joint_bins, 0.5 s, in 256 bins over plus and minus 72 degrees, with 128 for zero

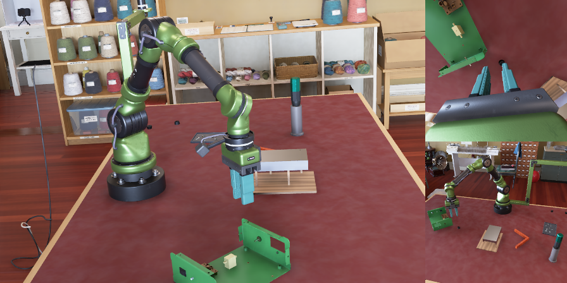R joints 39 29 -7 93 -14 68 -97, 325 -315 114, 0 0 -100, -51 86 0, 28. Camera 380 -1506 680, -9 94 -34, 99 7 -8

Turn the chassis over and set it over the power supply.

149 150 131 103 127 132 93 77
